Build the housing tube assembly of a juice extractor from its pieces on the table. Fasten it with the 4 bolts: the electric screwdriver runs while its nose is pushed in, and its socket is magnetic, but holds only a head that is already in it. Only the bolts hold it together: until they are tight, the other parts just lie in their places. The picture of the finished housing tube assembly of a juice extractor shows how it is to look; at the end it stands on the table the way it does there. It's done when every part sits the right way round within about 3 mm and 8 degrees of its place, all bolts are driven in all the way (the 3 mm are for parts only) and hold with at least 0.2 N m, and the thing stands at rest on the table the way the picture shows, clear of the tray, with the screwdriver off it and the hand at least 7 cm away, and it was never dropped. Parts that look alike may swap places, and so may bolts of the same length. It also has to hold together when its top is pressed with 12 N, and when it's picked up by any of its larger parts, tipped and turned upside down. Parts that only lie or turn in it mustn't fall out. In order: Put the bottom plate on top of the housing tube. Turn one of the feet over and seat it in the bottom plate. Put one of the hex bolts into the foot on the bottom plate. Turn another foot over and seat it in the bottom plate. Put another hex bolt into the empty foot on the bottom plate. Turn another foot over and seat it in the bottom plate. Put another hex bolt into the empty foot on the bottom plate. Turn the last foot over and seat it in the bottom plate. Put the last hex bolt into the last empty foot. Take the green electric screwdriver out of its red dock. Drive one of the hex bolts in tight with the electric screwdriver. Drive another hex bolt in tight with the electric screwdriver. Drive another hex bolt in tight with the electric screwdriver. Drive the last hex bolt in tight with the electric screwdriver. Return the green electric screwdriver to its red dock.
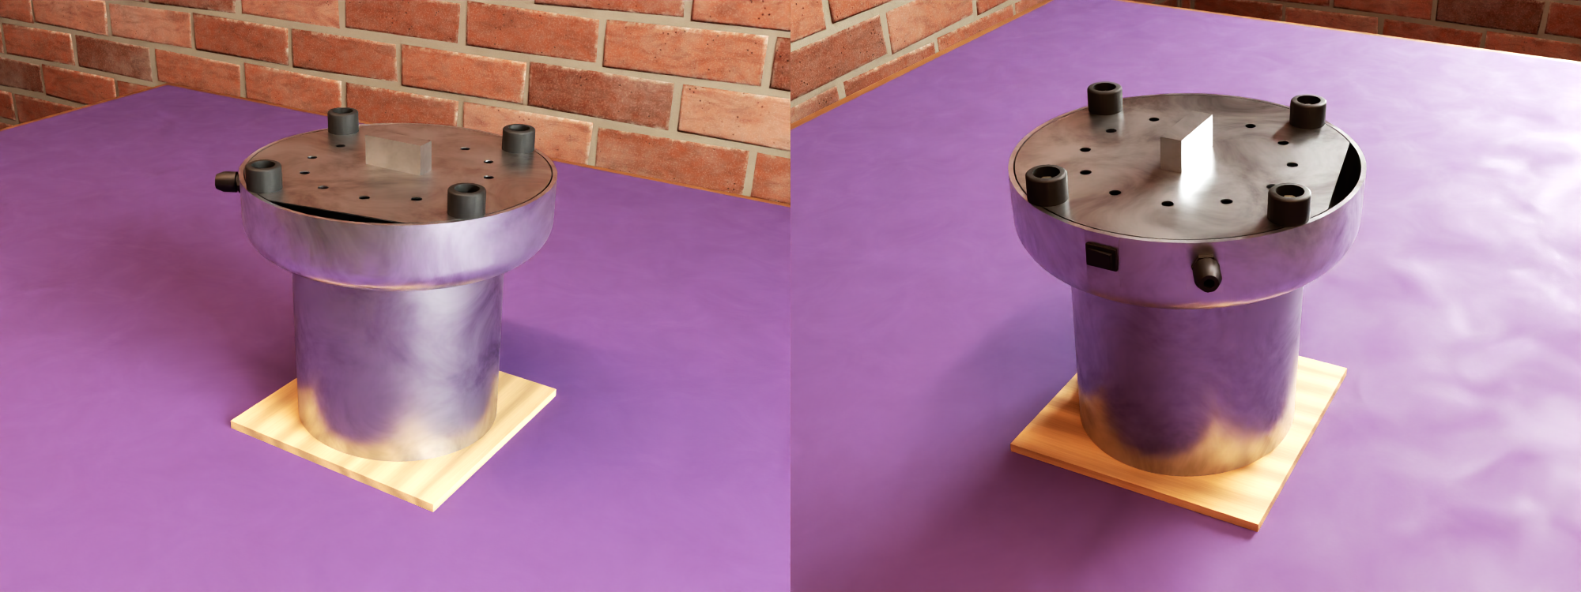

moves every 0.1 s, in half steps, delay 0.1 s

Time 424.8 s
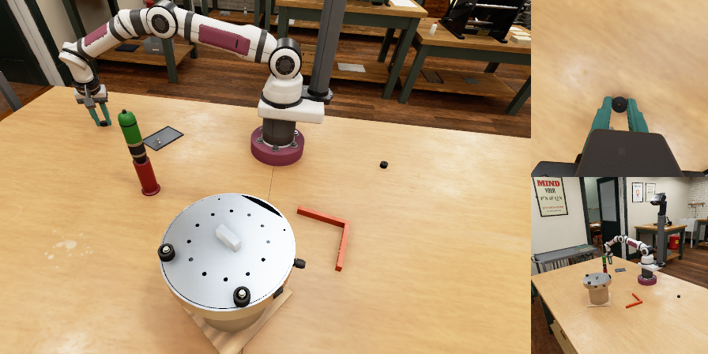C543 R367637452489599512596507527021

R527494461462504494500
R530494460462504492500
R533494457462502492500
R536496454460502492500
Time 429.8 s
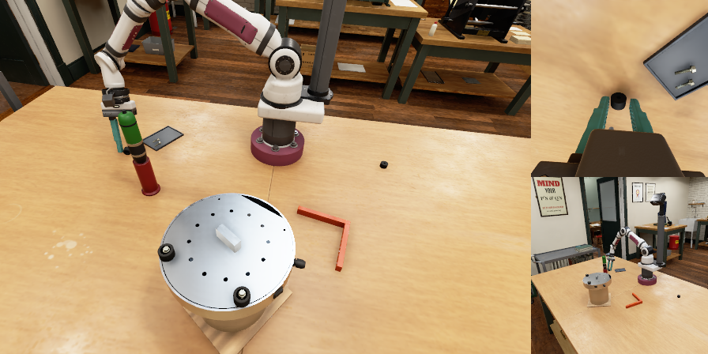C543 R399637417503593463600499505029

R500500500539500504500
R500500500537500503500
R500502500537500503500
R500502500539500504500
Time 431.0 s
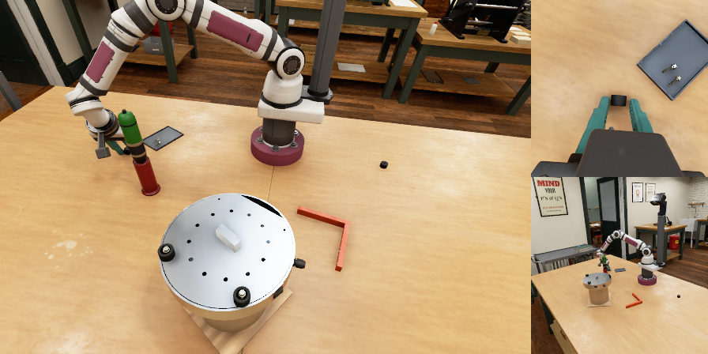C543 R399638418495592539600503506029

hold
hold
hold
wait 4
R499502502
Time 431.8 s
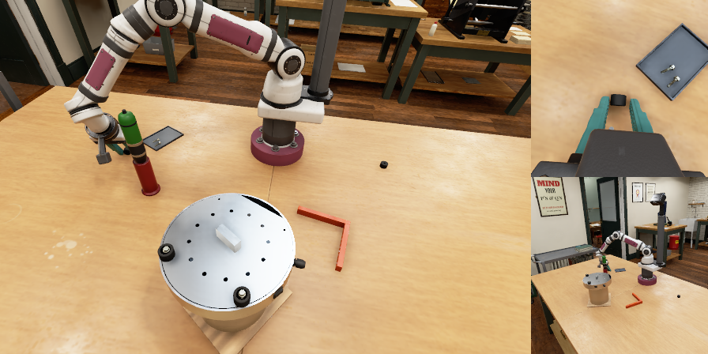C543 R399638418494590544600504506029

R497502501
R497502501
hold
hold
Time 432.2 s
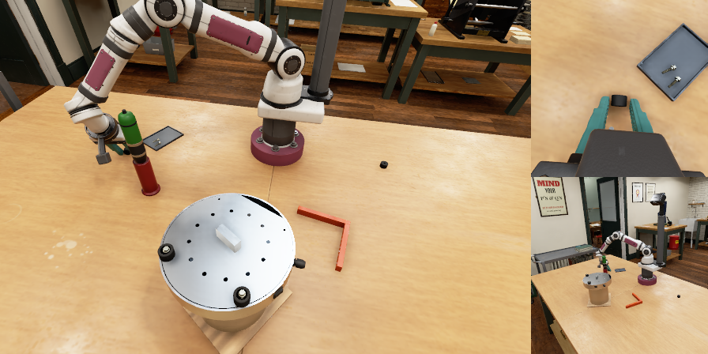C543 R398638418494590544600504506029

R500500500500500500471
hold
hold
hold
hold
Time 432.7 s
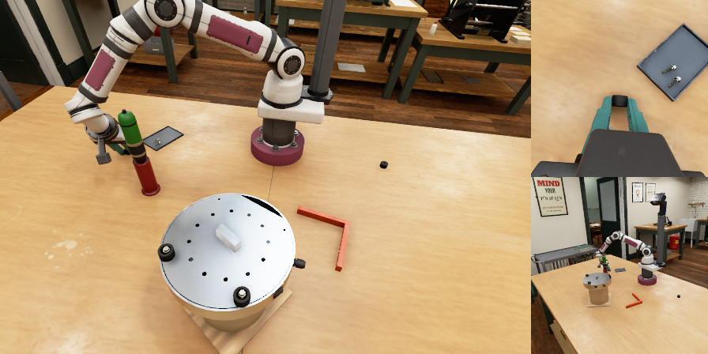C543 R398638418494590544600504506021

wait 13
R500496500
R501488498
R505472493498500499500
R511454489495498496500
R520432482493498495500
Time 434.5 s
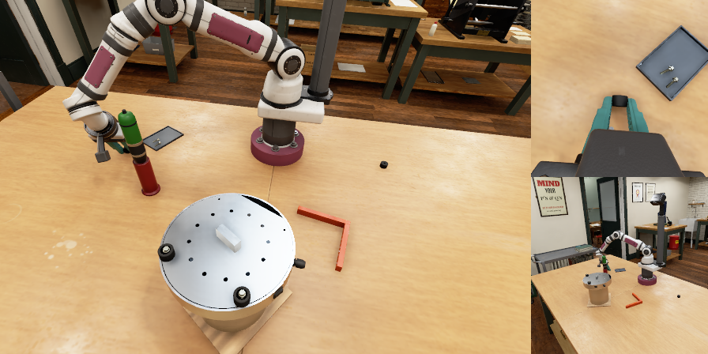C543 R399634417494590543600504507021

R524414475491498495500
R529402473489496494500
R532398471488496491500
R537400469488496491500
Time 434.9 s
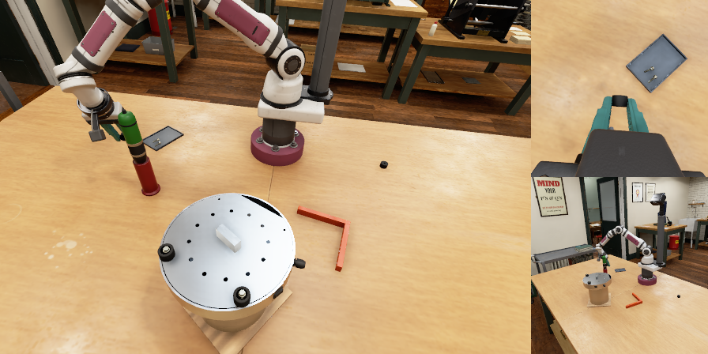C543 R403619413495593537600502509021

R540402466486496491500
R544410461485496490500
R547418454481496489500
R551422449479494488500
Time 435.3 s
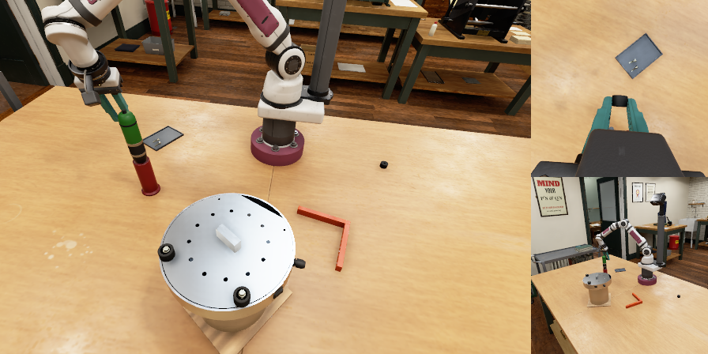C543 R411599406498596528599498513021

R556422448479492488500
R563428445477492487500
R569438440475492486500
R576458432473492486500
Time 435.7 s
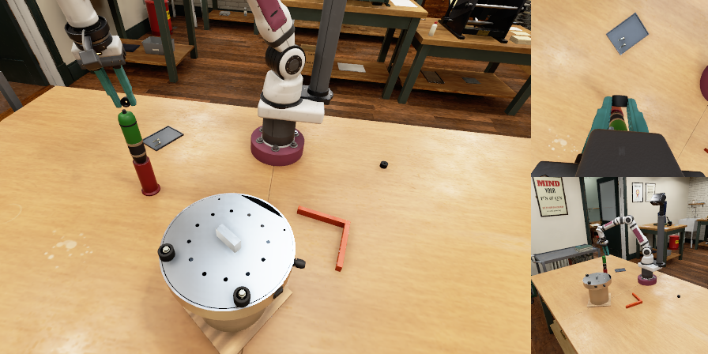C543 R422583395504599513598494519021

R581478426470490484500
R585496421468490484500
R588506420466490483500
R588512418466490483500
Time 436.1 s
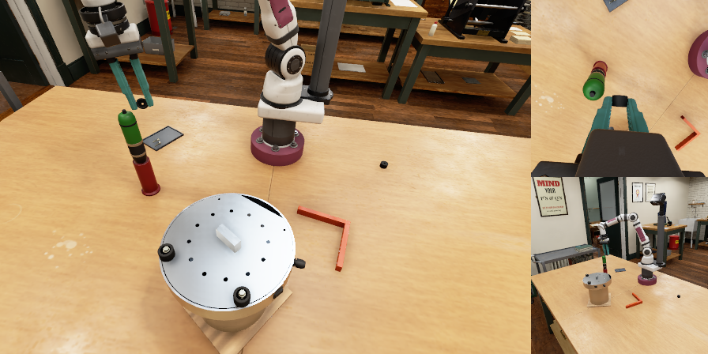C543 R439578380512599494596490527021

R588514420466490483500
R588516420466488483500
R589514422466488483500
R589512422466488483500
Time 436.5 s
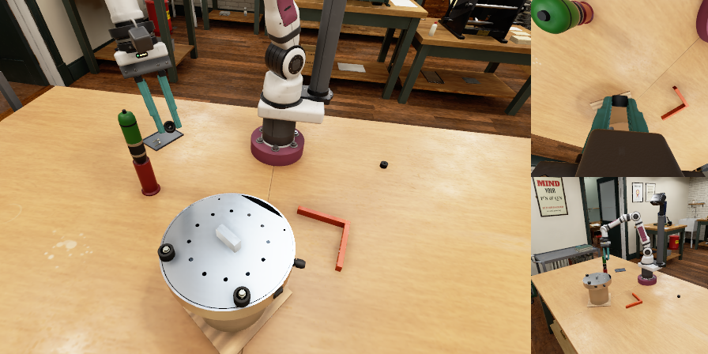C543 R457581363524593474592487537021

R589512422464490482500
R589512420464490482500
R589510422466490483500
R589510422465490485500
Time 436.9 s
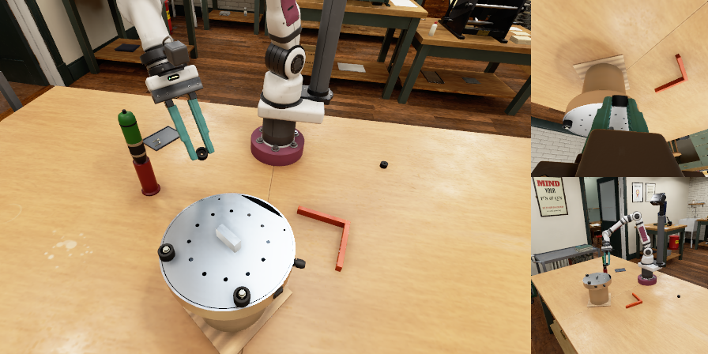C543 R478584345538580454586487548021

R589512422465490485500
R589512422466488483500
R588510424466488483500
R582510430467490486500
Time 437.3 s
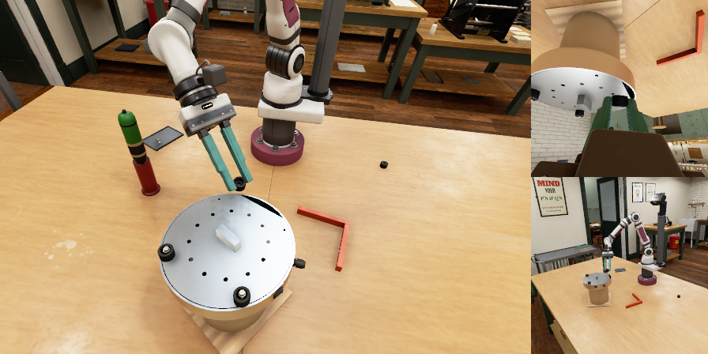C543 R494586331549566443582489557021

R572512437471492487500
R554514452476494489500
R537514469484496492500
R519510484491498497500
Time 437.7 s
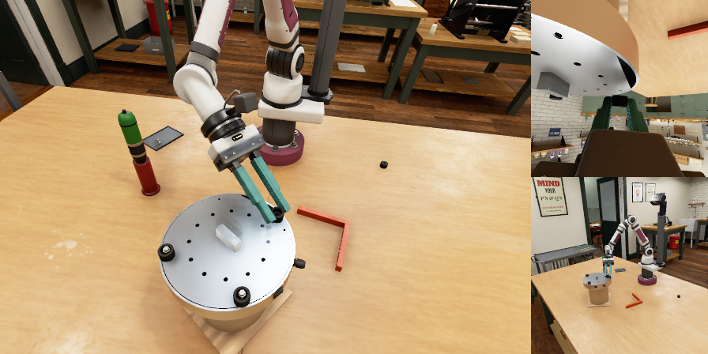C543 R510588317558548434577494564021

R507508494496500499500
hold
hold
hold
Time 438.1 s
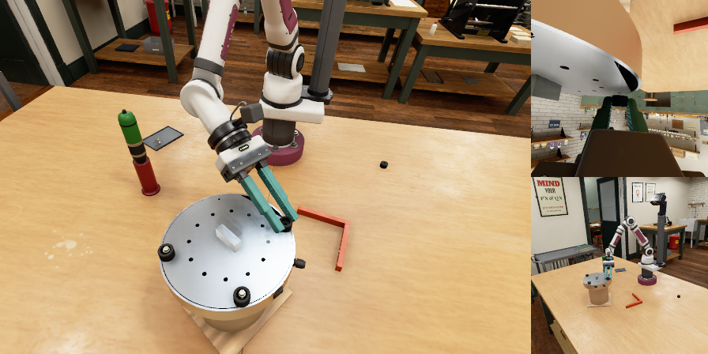C543 R511590316559545433577495564021

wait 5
R499502497
R499504497
R499504497
R501504498
hold
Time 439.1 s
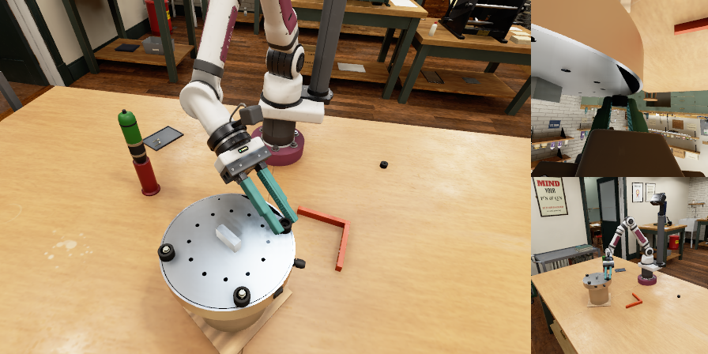C543 R511590316559545433577495564021

R500504500
hold
hold
hold
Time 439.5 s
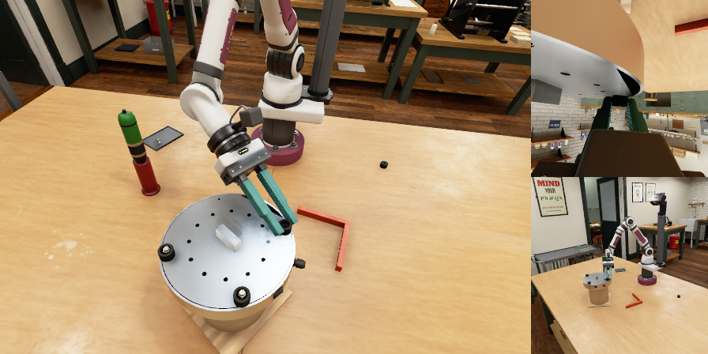C543 R511591315559545433577495564021

hold
hold
R500502500
hold
R498504499
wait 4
R498504499501500503514
R500504500501500503513
